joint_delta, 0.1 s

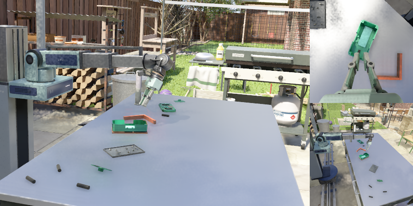R joints 12 94 160 161 -25 -110 -62, 734 -231 139, -34 -34 -88, -71 70 1, 11. Torso joints 555. Base. Camera 1165 -1958 555, -21 95 -23, 97 22 5

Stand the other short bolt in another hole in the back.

R568494510510564515579500
